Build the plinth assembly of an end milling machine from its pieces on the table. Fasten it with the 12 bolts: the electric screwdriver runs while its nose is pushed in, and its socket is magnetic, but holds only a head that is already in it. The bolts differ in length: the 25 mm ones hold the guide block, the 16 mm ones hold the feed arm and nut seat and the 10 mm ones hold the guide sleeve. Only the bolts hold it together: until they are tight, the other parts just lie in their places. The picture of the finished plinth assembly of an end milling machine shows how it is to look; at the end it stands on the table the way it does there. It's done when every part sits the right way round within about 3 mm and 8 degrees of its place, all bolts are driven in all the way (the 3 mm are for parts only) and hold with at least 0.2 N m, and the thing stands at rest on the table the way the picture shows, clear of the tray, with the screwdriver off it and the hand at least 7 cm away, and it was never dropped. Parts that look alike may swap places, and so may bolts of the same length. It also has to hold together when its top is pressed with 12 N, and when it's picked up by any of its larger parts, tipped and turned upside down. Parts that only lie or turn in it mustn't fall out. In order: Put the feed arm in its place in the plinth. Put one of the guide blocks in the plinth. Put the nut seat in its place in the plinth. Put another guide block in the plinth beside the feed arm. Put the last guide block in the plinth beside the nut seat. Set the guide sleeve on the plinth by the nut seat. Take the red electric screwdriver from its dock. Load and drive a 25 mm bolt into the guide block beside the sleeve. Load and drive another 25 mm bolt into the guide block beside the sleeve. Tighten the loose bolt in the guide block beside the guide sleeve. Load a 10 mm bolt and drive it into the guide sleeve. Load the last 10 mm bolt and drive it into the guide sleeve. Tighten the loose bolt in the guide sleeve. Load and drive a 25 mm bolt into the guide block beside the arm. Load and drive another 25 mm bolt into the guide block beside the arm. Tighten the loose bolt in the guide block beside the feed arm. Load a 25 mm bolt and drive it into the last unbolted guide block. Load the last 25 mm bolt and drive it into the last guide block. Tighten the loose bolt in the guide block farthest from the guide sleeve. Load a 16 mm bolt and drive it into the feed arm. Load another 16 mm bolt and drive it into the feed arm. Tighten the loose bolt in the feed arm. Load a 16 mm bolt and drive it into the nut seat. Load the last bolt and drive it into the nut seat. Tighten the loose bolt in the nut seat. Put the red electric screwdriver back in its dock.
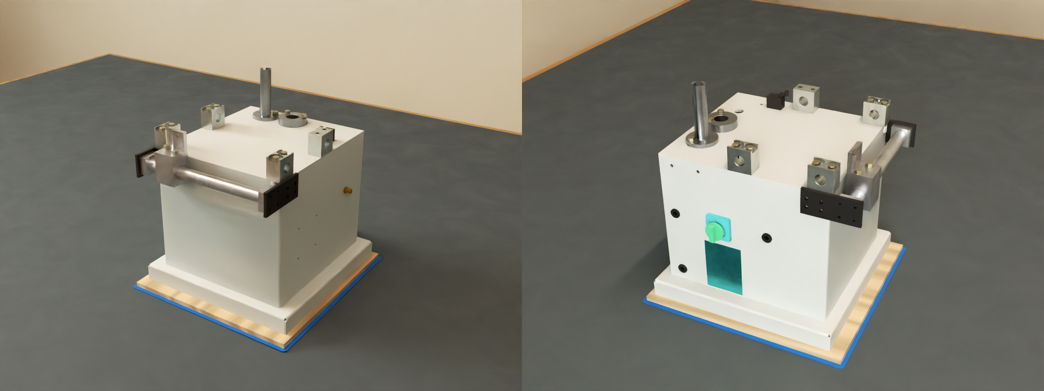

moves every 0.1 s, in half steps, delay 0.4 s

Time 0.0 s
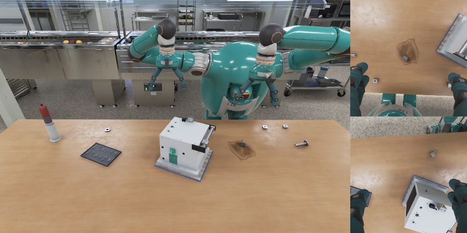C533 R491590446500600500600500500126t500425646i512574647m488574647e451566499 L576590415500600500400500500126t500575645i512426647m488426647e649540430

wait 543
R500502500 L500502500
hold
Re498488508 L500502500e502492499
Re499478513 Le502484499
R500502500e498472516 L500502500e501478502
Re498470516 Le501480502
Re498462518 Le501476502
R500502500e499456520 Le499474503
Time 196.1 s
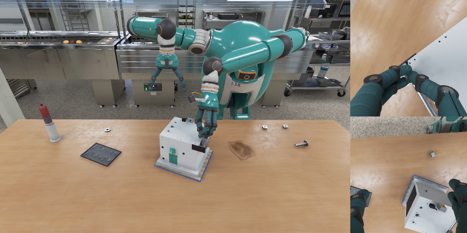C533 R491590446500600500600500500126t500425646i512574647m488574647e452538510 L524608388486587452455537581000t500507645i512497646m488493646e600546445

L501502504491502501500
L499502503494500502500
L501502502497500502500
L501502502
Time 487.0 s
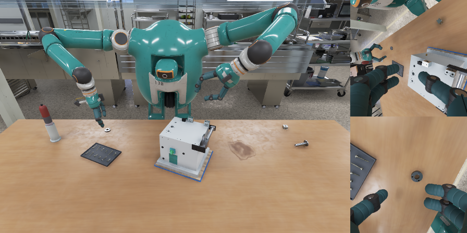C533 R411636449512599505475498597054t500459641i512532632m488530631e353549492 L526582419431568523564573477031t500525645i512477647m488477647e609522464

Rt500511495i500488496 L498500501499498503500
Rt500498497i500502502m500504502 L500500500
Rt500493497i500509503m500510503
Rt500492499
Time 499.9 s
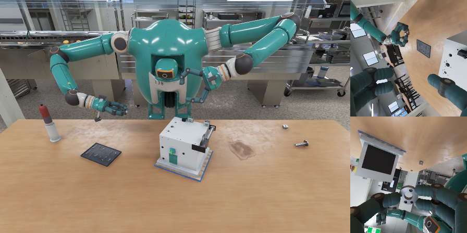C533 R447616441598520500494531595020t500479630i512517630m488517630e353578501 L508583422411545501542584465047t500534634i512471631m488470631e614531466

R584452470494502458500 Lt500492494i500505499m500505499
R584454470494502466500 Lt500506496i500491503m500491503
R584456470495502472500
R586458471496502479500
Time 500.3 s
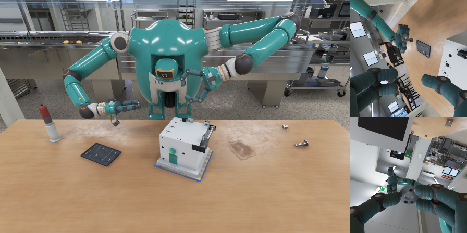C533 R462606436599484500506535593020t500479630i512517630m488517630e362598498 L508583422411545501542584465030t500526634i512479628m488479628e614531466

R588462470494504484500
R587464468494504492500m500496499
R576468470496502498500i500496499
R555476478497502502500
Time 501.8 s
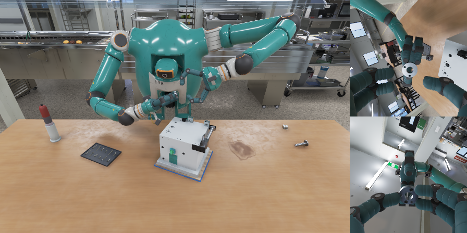C533 R501587422589455500520539590020t500480630i512517631m488517631e396619475 L508583422411545501542584465041t500529629i512472630m488472630e614531466

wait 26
Lt500499500i500501500m500501500
L496502501498498501500
L491506501497496502500t500498500
L484512501498494504500t500498500
L476516500498492504500t500496499i500502500m500502500
L474516501497494502500t500495498i500503499m500503499
Rt500506496 L477512501498496501500t500495498i500503499m500503499
L486508500t500496499i500503499m500503499
L492504498i500503500
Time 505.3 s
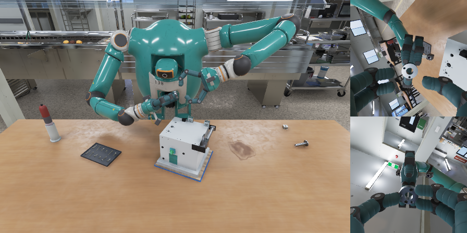C533 R501587422589455500520539590020t500480630i512517631m488517631e396619475 L506584422410543498541584465038t500528629i512472630m488473630e614532466

Rt500505497 L496502501i500502500m500502500
Lt500504502i500499501m500499501
L500500500t500505502
Lt500503502i500504501m500504501
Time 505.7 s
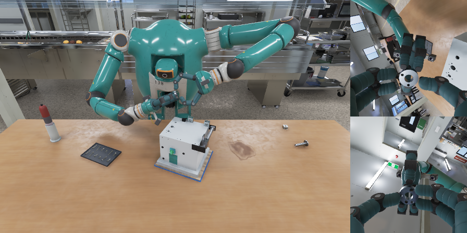C533 R501587422589455500520539590020t500480629i512517631m488518631e396619475 L501587422410542494541584466029t500522628i512476629m488476629e612534462

hold
hold
Li500505500m500505500
Li500505500m500505500
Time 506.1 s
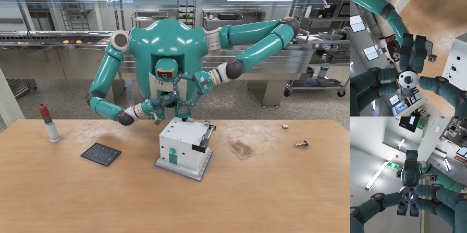C533 R501587422589455500520539590020t500480629i512517631m488518631e396619475 L500587422410542494542584466032t500525629i512476630m488476630e612534462

Li500505500m500505500
Li500500499m500505500
Lt500497499i500501499m500501499
Lt500495498i500502499m500502499
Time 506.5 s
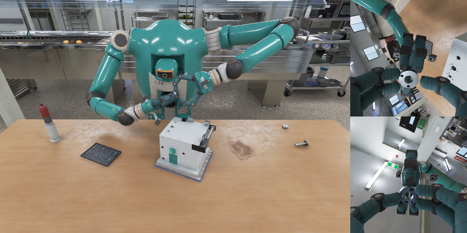C533 R501587422589455500520539590020t500480629i512517631m488518631e396619475 L500587422410542494541584466027t500525630i512481631m488481630e612534462

Lt500493497i500504498m500503497
Lt500495498
Lt500495499i500506498m500505498
hold
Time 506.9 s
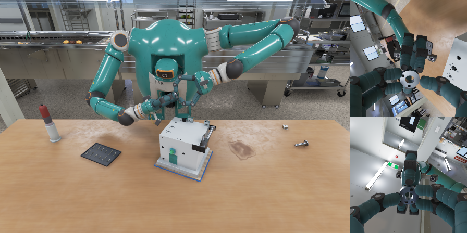C533 R501587422589455500520539590020t500480629i512517631m488518631e396619475 L500587422410542494541584466024t500524630i512483630m488484631e612534462

hold
Lm500506497
Li500507497
Ri500495498
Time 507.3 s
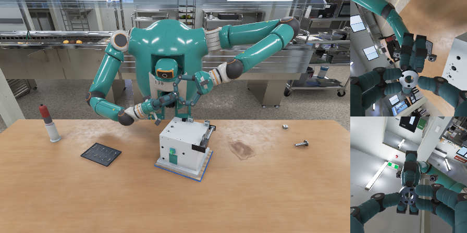C533 R501587422589455500520539590020t500480629i512517631m488518631e396619475 L500587422410542494542584466022t500522629i512482631m488483631e612534462

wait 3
Rt500505498
hold
hold
Rt500504498i500496498m500497499
Rt500502499i500499499m500499499
Rt500499500i500501500m500501500
Rt500498500i500502500m500502500
Rt500496500i500504500m500504500
Rt500495500i500504500m500505500
Rt500493501i500510500m500508500
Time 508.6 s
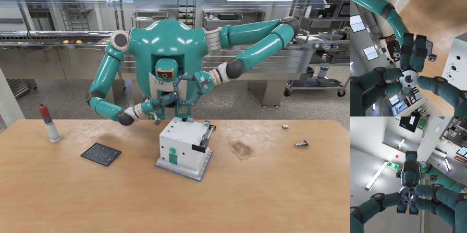C533 R501587422589455500520539590021t500480629i512517631m488518631e396619475 L500587422410542494542584466022t500522629i512483631m488484631e612534462

Ri500508500 Lm500504498
Rt500497500i500505500 Lt500494497
hold
hold
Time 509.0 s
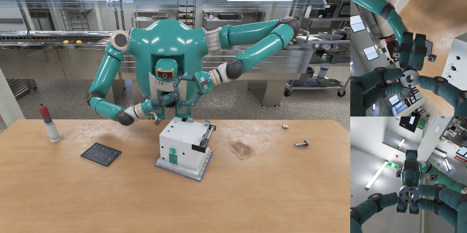C533 R501587422589455500520539590031t500475629i512523631m488523631e396619475 L500587422410542494542584466021t500522630i512484631m488485630e612534462

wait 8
Lm500503499
hold
hold
hold
hold
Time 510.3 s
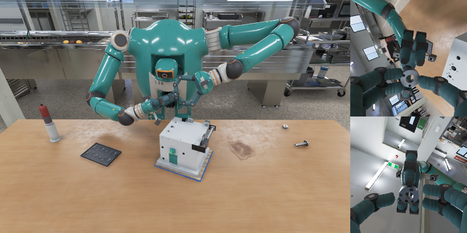C533 R501587422589455500520539590039t500471629i512528631m488527631e396619475 L500587422410542494541584466021t500522630i512484631m488484630e612534462

Lt500494496
hold
hold
hold
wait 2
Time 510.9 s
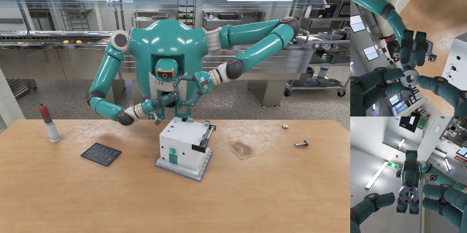C533 R501587422589455500520539590039t500471629i512528631m488527631e396619475 L500587422410542494542584466021t500522630i512484631m488484631e612534462

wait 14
Lm500503499
hold
hold
hold
hold
R494504502 L503498501
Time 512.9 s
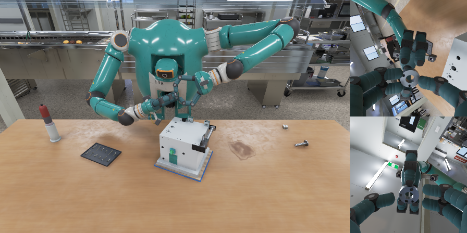C533 R501587422589455500520539590039t500471629i512528631m488527631e396619475 L500587422410542494541584466021t500522630i512484631m488484631e612534462

R486508500 L507498500
R476512500 L509498499498502494500
R468516500499500503500 L507500496494504484500
R465512509500500514500 L499514488487512466500e462442480
R466502518500500529500 L489528481480520446500
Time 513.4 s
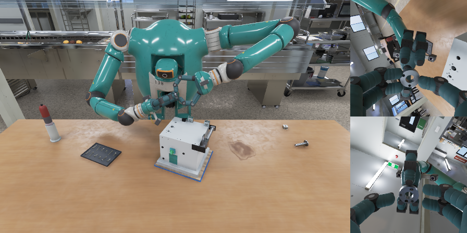C533 R500587422589455500520539590039t500471629i512528631m488527631e396619476 L501587422410542494542584466021t500522630i512484631m488484631e612534463

R473492528500500550500 L483536475477524433500
R480482535500498568500 L481540472477528426500
R486478536500500572500 L484538472481530428500
R487480531500500568500e438304450 L487536473485530435500
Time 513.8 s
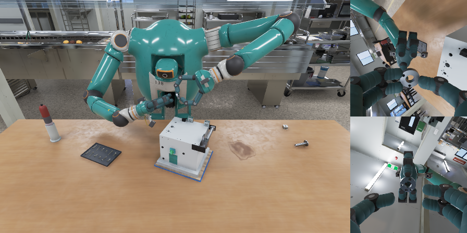C533 R494590423592462500517541590039t500471629i512528631m488527631e386614477 L502589420418557496553573457021t500522630i512484631m488484631e604522458

R487482531499500563500e470322462 L487536477490528442500
R490480531501500562500e493342471 L486536483494526448500
R488476529501500559500e510368476 L483532485497526452500
R490478531502500564500e527398468 L488538489499520462500
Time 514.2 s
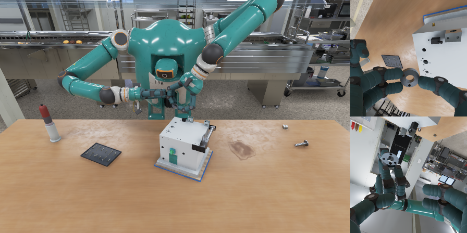C533 R490588430600508500496544590039t500471629i512528631m488527631e366576467 L499598414456590499569533435021t500522630i512484631m488484631e573503450

R492480534501500574500 L494548494500512478500
R495476535500500579500 L499540496498506489500
R494474538499500580500 L501526497498502497500
R493478541500502582500 L498516501
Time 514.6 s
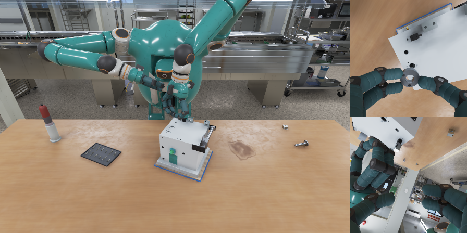C533 R487585436589546500480540590039t500471629i512528631m488527631e366553463 L497605411488599500563507422021t500522629i512484631m488484631e553502446

R493480541500502579500 L498508501
R495482535502500568500
R497488528502498549500 Li500506497
R499494517501498531500
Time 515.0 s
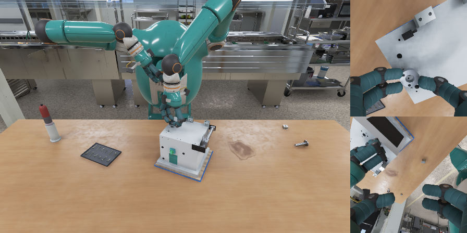C533 R484581445545589499461520590039t500471629i512528631m488527631e386528448 L497614410499600500558500419021t500522629i512484631m488484631e543507443

R498498508
hold
hold
hold
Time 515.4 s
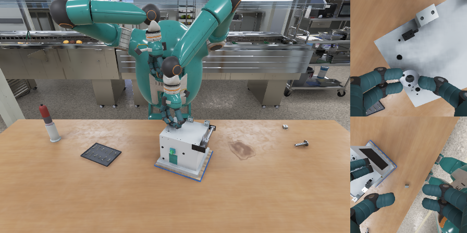C533 R482578451503600499456502590039t500471629i512528631m488527631e407516442 L497614410499600500558500419021t500522629i512484631m488484631e543507443

hold
hold
hold
hold
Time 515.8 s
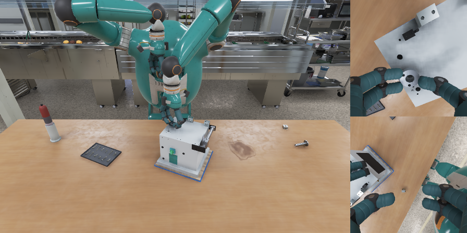C533 R482578452500600500456500590039t500471629i512528631m488527631e408516442 L496614410499600500558500419021t500522629i512484631m488484631e543507443

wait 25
Li500506496
hold
hold
Li500506497
hold
hold
hold
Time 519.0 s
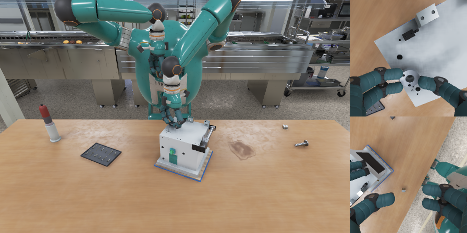C533 R482578452500600500456500590039t500471629i512528631m488527631e408516442 L496614410499600500558500419021t500522629i512484630m488484631e543507443

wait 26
L500500500497500499500
L500502500493498497500
L500504500491498497500
L498504501493498497500e495496503
Re501492504 L498504501
L500506500497500499500e507506496
L499504498
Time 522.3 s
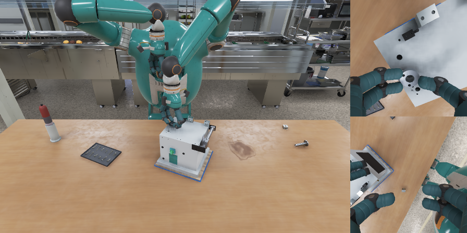C533 R482578452500600500456500590039t500471629i512528631m488527631e408516442 L497614410500600497559497419021t500522629i512484630m488484631e541505444

hold
L501498497t500494498m500504499
L502502499
hold
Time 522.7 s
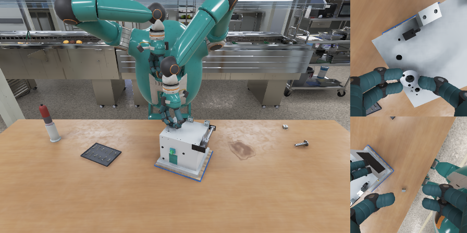C533 R482577452500600500456500590039t500471629i512528631m488527631e408515443 L496615410501600493559494420021t500522629i512484630m488484631e541506444

hold
L500502500
hold
hold
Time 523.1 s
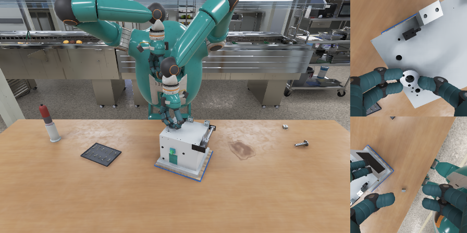C533 R482578452500600500456500590039t500471629i512528631m488527631e408516442 L496616410501600493559494420021t500522629i512484630m488485631e542506443

hold
hold
hold
hold
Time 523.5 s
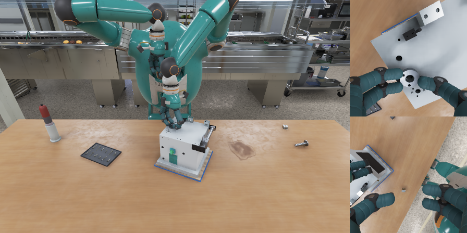C533 R482578452500600500456500590039t500471629i512528631m488527631e408516442 L496616410501600493559494420021t500522630i512484630m488485631e541506443

hold
hold
Li500506498m500505498
hold
hold
hold
hold
hold
hold
hold
hold
hold
hold
hold
hold
hold
hold
hold
hold
hold
hold
hold
Lm500505497
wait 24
Lt500497499i500503499m500502499
Lt500501500i500499500m500499500
Lt500502500i500498500m500498500
Lt500503500i500497500m500497500
Lt500505500i500495500m500495500
Lt500505500i500492500m500491500
Lt500502500
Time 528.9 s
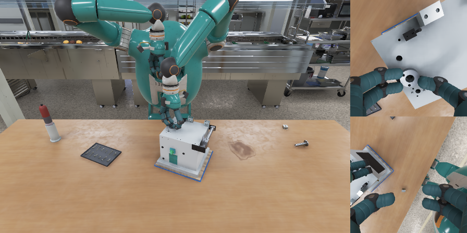C533 R482578452500600500456500590039t500471629i512528631m488527631e408516442 L496616410501600493559494420021t500522630i512484631m488485631e541506443

Li500496500m500495499
hold
hold
hold
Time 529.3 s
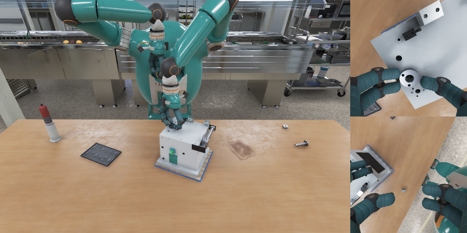C533 R482578452500600500456500590039t500471629i512528631m488527631e408516442 L496616410501600493559494420030t500526630i512479631m488480631e541506443

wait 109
Rt500496505i500504504m500505504
Rt500483514i500518513m500518513
Rt500467517i500534516m500535516
Rt500461511i500538511m500539511
Rt500473503i500525504m500525504
Rt500484498m500511500
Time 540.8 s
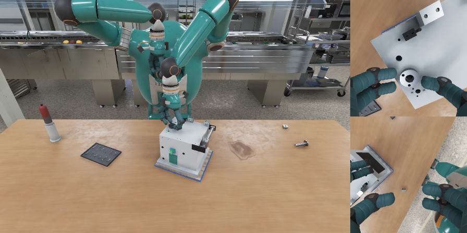C533 R482578452500600500456500590044t500469632i512530633m488530633e408516442 L496616410501600493559494420035t500527630i512475631m488475630e541506443

Ri500506499m500505499
Rm500504499
hold
Rt500499500
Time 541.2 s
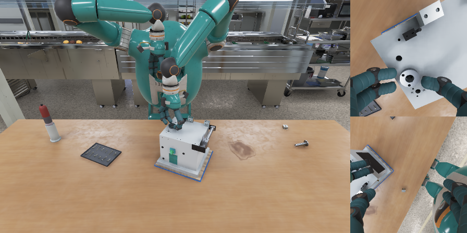C533 R482578452500600500456500590123t500430647i512569647m488570647e408516442 L496616410501600493559494420035t500527630i512475631m488475630e541506443

hold
hold
hold
hold
hold
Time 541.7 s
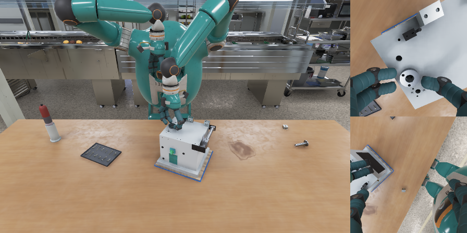C533 R482578452500600500456500590126t500425645i512574646m488574647e408516442 L496616410501600493559494420035t500527630i512475631m488475630e541506443

R506506501500494500500t500509500i500491500m500491500 L500496500
R513520501500484500500t500513500i500488500m500488500 L502488499
R524538503500466500500t500512500i500488500m500488500 L502476499
R539556508499448503500t500509500i500489500m500489500 L500462500501502502500
R549570508499434503500t500507500i500489500m500489500 L506454501501514504500
R550576507501428502500t500506500i500489500m500489500 L520454501499536510500
R552578506500426500500t500506500i500489500m500489500 L536456500498558516500
